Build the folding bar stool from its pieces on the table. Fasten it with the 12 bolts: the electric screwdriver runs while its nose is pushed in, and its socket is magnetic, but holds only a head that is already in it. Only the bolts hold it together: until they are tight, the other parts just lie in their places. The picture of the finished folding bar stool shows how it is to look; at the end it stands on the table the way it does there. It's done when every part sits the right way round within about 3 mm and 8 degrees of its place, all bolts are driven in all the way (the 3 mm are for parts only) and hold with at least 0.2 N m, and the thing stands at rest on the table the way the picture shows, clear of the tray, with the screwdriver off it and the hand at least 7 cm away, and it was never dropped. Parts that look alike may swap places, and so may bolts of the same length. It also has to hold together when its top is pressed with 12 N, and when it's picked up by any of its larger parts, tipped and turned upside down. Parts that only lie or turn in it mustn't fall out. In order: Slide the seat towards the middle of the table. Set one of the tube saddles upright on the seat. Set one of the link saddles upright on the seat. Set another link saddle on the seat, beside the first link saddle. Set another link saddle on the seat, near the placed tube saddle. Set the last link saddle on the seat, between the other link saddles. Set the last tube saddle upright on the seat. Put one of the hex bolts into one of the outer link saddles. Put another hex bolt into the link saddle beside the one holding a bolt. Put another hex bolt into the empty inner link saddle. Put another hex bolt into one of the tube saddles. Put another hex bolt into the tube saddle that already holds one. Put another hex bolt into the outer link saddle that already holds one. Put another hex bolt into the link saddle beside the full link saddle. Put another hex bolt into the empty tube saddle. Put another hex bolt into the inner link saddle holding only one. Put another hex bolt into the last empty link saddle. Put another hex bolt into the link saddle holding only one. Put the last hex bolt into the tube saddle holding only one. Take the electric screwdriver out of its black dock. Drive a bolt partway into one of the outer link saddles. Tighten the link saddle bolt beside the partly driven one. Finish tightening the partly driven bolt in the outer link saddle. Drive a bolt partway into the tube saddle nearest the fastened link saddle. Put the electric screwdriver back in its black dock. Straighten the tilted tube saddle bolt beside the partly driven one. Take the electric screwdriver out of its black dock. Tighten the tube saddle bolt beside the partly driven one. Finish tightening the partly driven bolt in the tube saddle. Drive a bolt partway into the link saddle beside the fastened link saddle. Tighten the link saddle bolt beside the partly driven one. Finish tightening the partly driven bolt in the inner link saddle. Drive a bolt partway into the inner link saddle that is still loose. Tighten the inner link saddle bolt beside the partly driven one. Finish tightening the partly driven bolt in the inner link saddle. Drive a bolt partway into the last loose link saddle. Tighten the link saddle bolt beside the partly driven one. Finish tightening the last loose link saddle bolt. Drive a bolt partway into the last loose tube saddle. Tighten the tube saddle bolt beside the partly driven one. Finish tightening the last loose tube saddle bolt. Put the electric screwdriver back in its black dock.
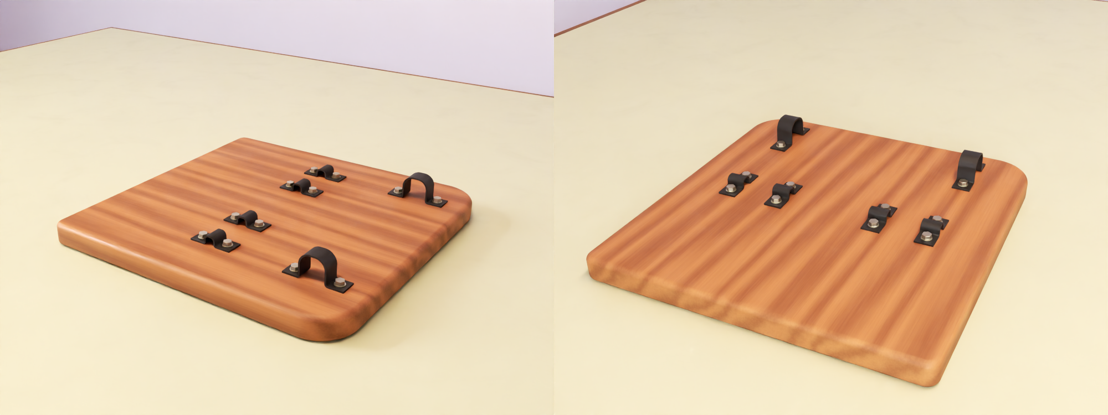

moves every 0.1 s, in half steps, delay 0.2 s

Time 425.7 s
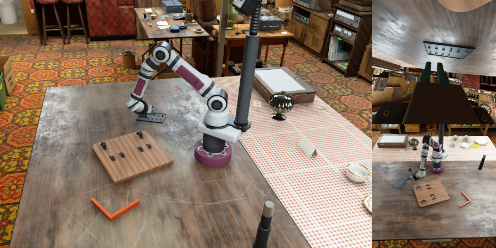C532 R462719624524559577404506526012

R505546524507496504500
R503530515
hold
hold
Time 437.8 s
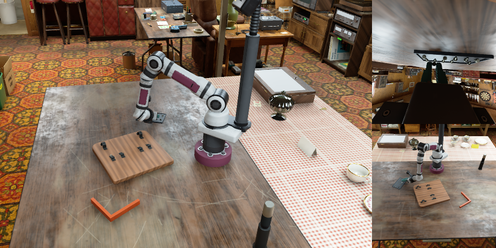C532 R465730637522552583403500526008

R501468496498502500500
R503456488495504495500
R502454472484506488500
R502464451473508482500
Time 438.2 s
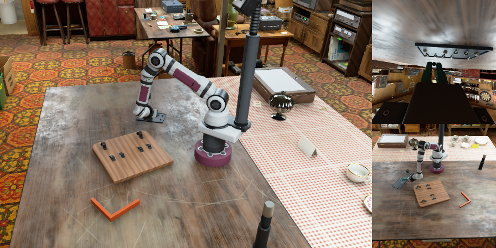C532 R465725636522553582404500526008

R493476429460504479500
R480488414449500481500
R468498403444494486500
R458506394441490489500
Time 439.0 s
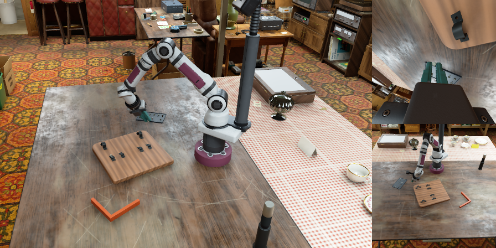C532 R455719603533585540406533507008

R442506391447474509500
R442506391448472511500
R444504391448472513500
R445500396449472516500
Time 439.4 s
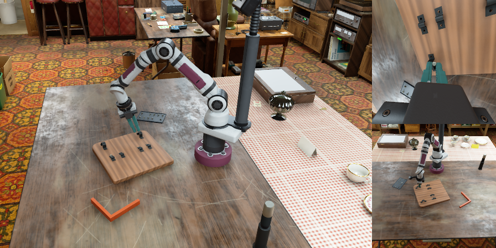C532 R444721580525596512406527478008

R446500400455474519500
R453504408459476520500
R467518433470482514500
R483534466482490508500
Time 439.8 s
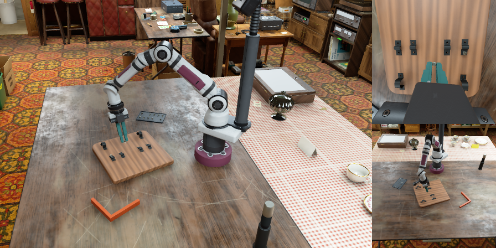C532 R433722559516598484411507454008

R495532487
hold
hold
hold
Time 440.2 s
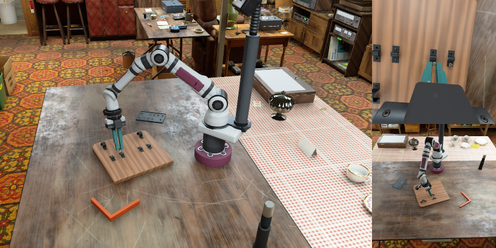C532 R429727552512596474415497448008

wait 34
R500502500
R500510500
R500516500
hold
hold
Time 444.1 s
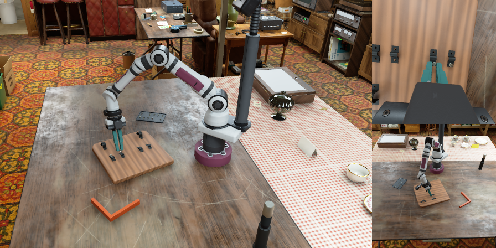C532 R429728552512596474415497448008

hold
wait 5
R502500502
R503500503
hold
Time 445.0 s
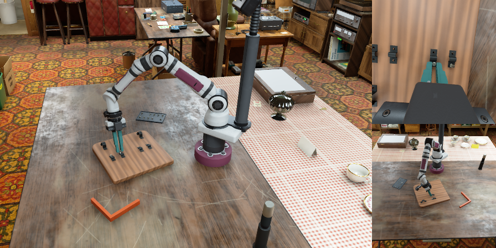C532 R429729552512596474415497448008

hold
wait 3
R500502500
R500506500
R500508502
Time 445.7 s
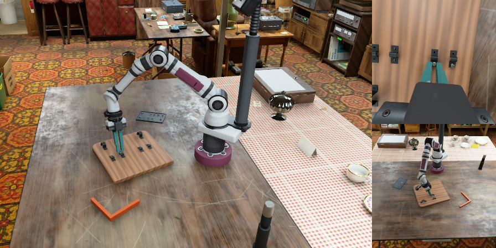C532 R430729552512596474415497448008

hold
hold
hold
hold
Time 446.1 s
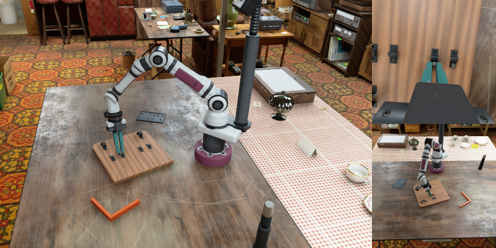C532 R430730552512596474415497448008

hold
hold
R500502500
R500506498
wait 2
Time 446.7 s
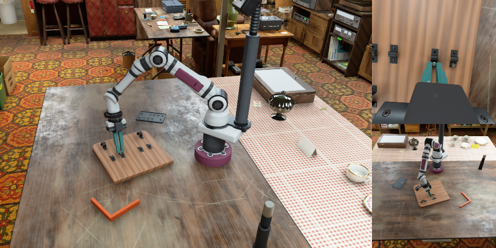C532 R430731552512596474415497448008

hold
hold
hold
hold
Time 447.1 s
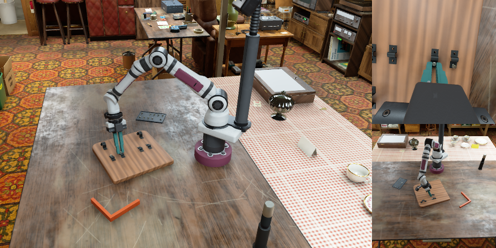C532 R430731552512596474415497448008

hold
R500500500500500500515
R500500500500500500505
hold
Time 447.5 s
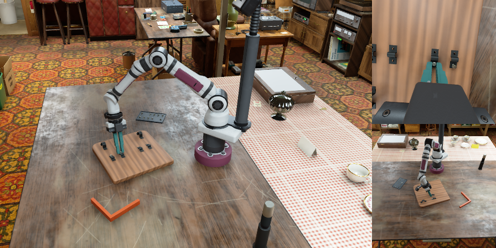C532 R430731552512596474415497448008

hold
hold
hold
hold
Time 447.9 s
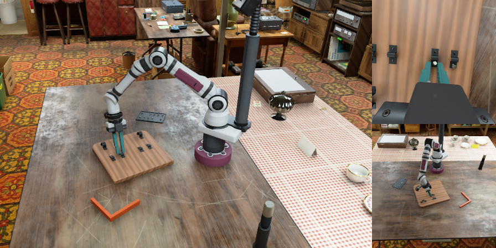C532 R430731552512596474415497448013

hold
hold
hold
hold
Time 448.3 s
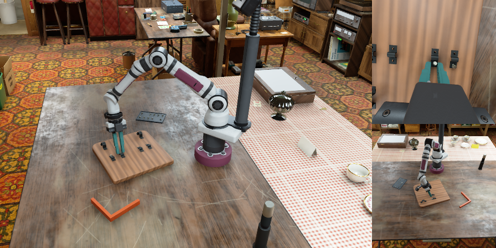C532 R430731552512596474415497448013

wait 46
R500498502
R500490502
R501478506
R504466517504502499500
R509458533513508497500
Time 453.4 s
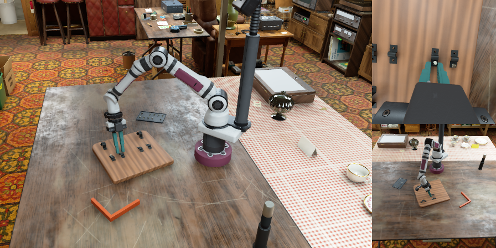C532 R430730552512596474415497448013

R526468559527514490500
R542480587540520484500
R552486599547526484500
R553484604552526487500
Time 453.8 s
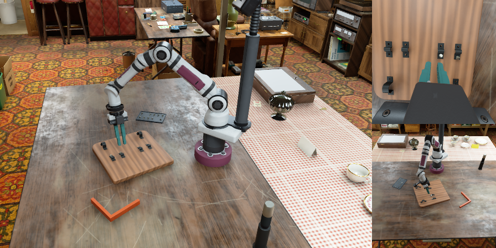C532 R432723560513598482412504453013

R555482606554526489500
R554482608555526492500
R552482608558524496500
R550482609562520499500
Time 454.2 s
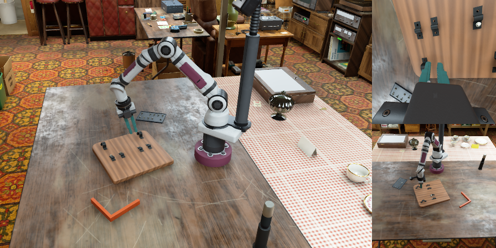C532 R444719581521597513406524475013

R549482611563518504500
R546484608564516508500
R535488600561510511500
R523494589558502515500
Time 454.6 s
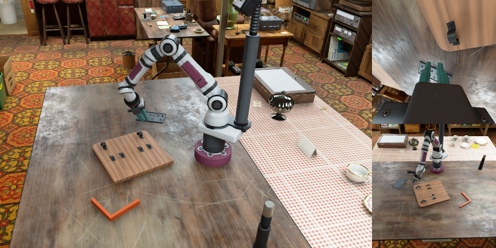C532 R454715604526585547404528502013

R510510574551494517500
R499528559542488522500
R492550545530486521500
R489566532518484518500
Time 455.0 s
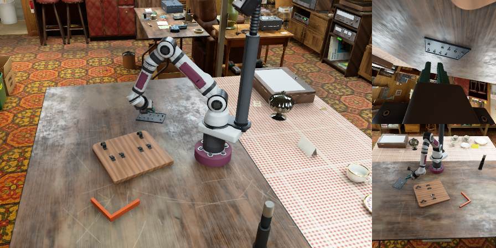C532 R460715623520563575402514514013

R493564521510488510500
R501550515503494505500
R502528509
R501510504
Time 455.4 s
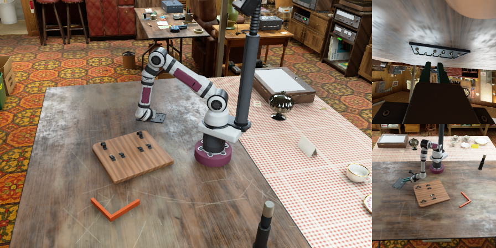C532 R458726631506552585400500506013

hold
hold
hold
hold
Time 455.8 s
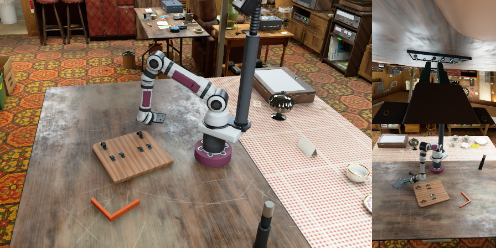C532 R459730632504552585400499506013

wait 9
R500502502
R500508508500502500500
R500514516500506500500
R502518521500508500500
R502518521500506500500
R500514516
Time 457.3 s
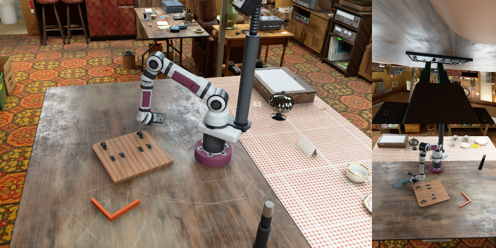C532 R458731634506552585400499507013

R499508512
R501504506
hold
hold
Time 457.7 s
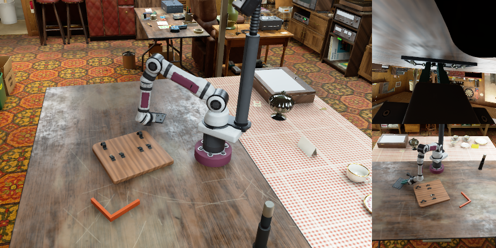C532 R459734638509552585401499510013

hold
hold
R500504500498500500487
hold
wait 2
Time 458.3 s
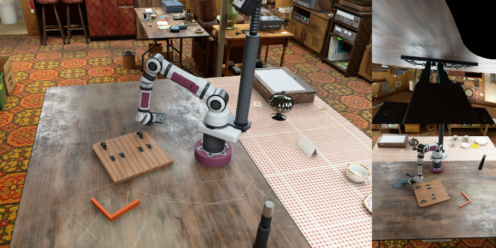C532 R459734638509552585401500510009

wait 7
R500498500
R498490502
R498482502
R500482500
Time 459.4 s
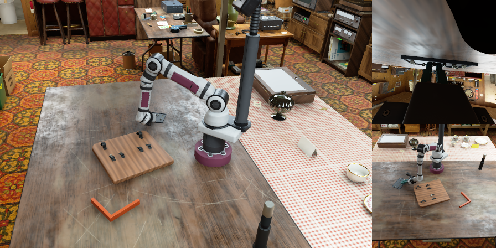C532 R459734638509552585401500510008

R502488500
R500494500
hold
hold
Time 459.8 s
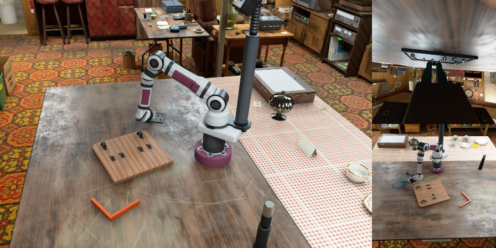C532 R459730638509552585401500510008

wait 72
R500490500
R500478500
R505462497498502498500
R512452492495506493500
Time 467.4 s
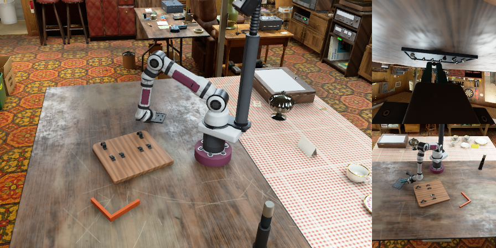C532 R459730638508552585401500510008

R525452481487510483500
R534458466479512473500
R535468450468512470500
R530480437459510473500
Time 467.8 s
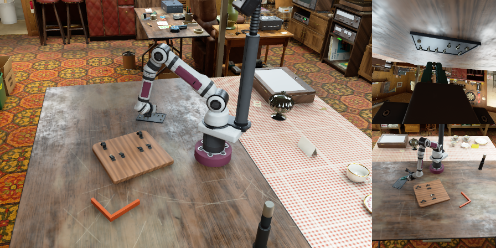C532 R461721636514555582401506513008

R521494425452504477500
R510502416447498480500
R496506407442494485500
R485506400439490491500
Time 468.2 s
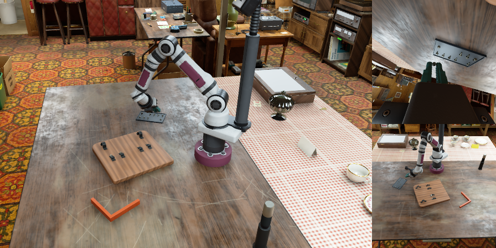C532 R468716623530571564405528513008

R476508396437484496500
R470512395438480501500
R464514392439478505500
R458512391440478511500
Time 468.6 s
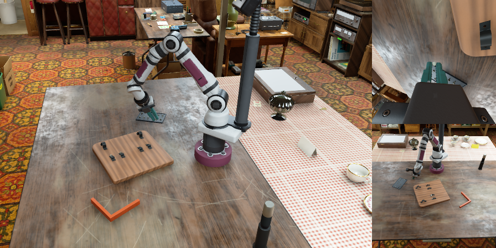C532 R465717603533588534408537492008

R454508394443476516500
R453504398445476519500
R455508406451478520500
R460516422459482520500
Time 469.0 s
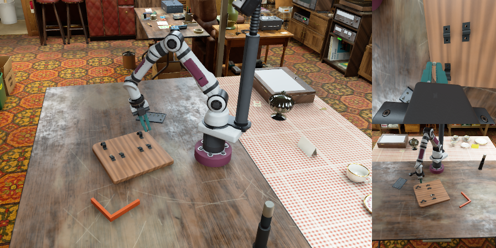C532 R457720581524597501410523463008

R476528452474488515500
R488536479486494507500
R497526493
hold
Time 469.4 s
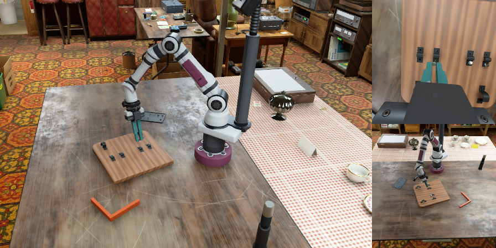C532 R450724565515596477415501448008

R500502500
hold
hold
hold
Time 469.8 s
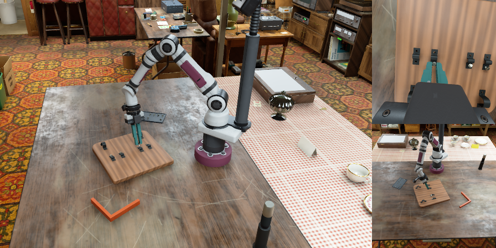C532 R449727564514596475415498447008

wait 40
R500502500
R500510500
R500514500
R500510500
hold
hold
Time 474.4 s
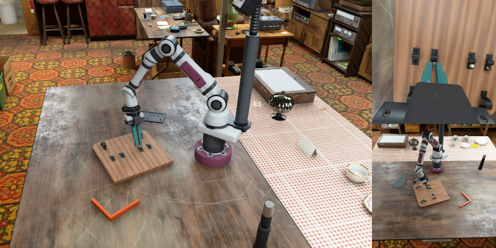C532 R449729564514596475415499447008

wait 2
R500502500
R500506500
R500508500
R500506502
